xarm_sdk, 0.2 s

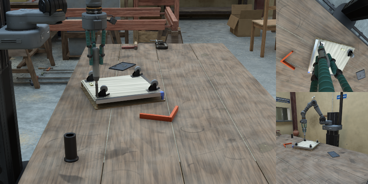R 423 -253 206, -1 1 -100, -97 24 1, 33. Base. Camera 585 -1926 649, 1 94 -33, 100 -1 -1
arm.set_servo_cartesian([422.8, -252.7, 206.2, 179.3, 0.4, -103.7])
arm.set_gripper_position(219)
base.move(0.0, 0.0, 0.0)

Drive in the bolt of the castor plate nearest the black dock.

arm.set_servo_cartesian([424.1, -252.8, 206.2, 179.3, 0.4, -100.7])
arm.set_gripper_position(129)
